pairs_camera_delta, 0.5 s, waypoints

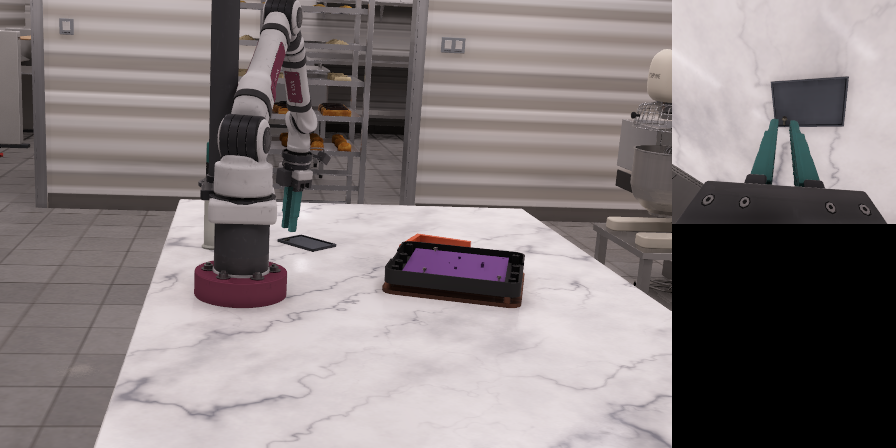R -107 1 2021, -13 94 32, 60 33 -73, 16. Camera 498, 5 -97 -22

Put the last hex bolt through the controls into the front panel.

position x=-2 y=+22 z=+7 rotation rx=+0.3 ry=-0.4 rz=+0.3
